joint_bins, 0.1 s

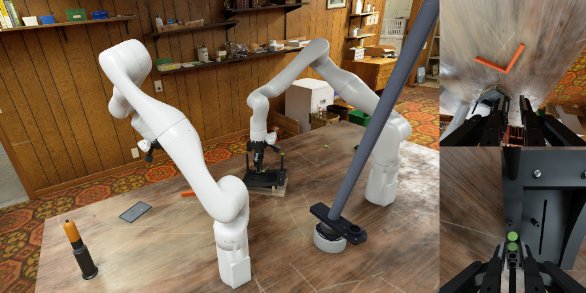R joints 7 55 -56 96 53 59 143, 448 -31 65, 1 0 -100, -69 72 -1, 23. L joints -33 37 -25 90 -16 67 104, 512 320 191, -7 -51 -86, 99 4 -11, 23. Camera -446 567 708, 82 -37 -44, -45 -89 -9

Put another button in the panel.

127 125 126 127 125 131 129 69 128 128 128 128 128 128 128 70
